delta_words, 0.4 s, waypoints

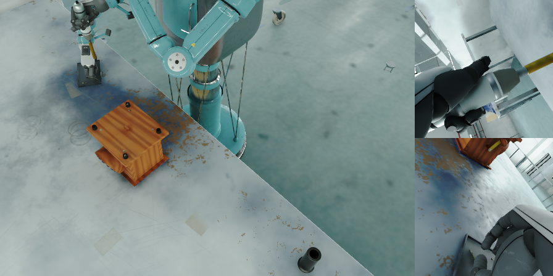R -463 1025 1071, 0 100 -10, 2 -10 -100, 4, tips 17 33 106, 18 60 108, 7 44 74. L -391 663 874, -30 37 -88, 95 4 -30, 0, tips 66 -95 79, 21 -30 74, 5 -29 61. Base. Camera 1042, 1 80 59, 100 -1 0

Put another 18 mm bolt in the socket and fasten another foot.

R right 4 down 18 away 1 cw 1 close 1t500500500i500499500m500500501 L up 1 tipaway 0t498499500i501500492m501495496 B500500500
